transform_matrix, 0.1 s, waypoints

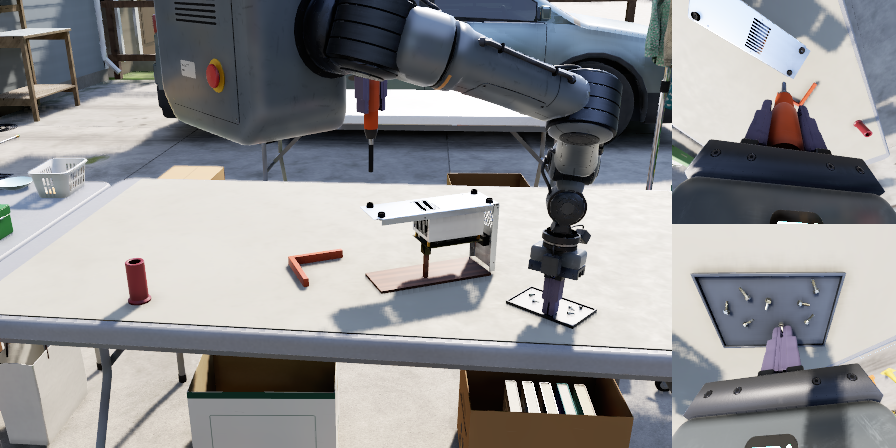R 501 -236 17, -12 -3 -99, 29 -96 0, 2. L 345 130 382, 0 0 -100, -100 -2 0, 35. Base. Camera -522 -924 642, 55 75 -36, 80 -60 -2
right matrix: 0.950 0.290 -0.116 0.501 0.288 -0.957 -0.035 -0.236 -0.121 0.000 -0.993 0.017; gripper: 0.002
left matrix: 0.015 -1.000 -0.001 0.345 -1.000 -0.015 0.000 0.130 0.000 0.001 -1.000 0.382; gripper: 0.035
base: 0.000 0.000 0.000

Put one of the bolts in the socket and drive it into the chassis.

right matrix: 0.953 0.282 -0.115 0.500 0.280 -0.959 -0.034 -0.228 -0.119 0.000 -0.993 0.047; gripper: 0.000
left matrix: 0.140 -0.990 -0.001 0.363 -0.990 -0.140 0.001 0.098 -0.002 0.001 -1.000 0.391; gripper: 0.025
base: 0.000 0.000 0.001
